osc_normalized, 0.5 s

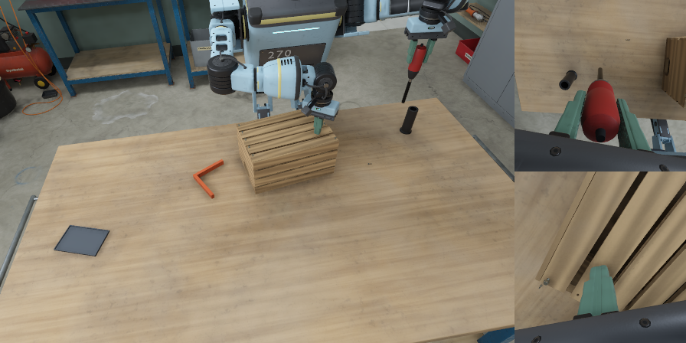R 461 17 174, -1 0 -100, -58 -81 1, 0. L 429 329 389, 0 0 -100, -16 -99 0, 37. Base. Camera 1330 -289 931, -68 7 -73, 14 99 -4

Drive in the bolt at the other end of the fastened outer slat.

[0.000, 0.001, 0.009, 0.000, 0.000, 0.000, 1.00, 0.000, 0.000, 0.000, 0.000, 0.000, 0.000, 0.51, 0.000, 0.000, 0.000]
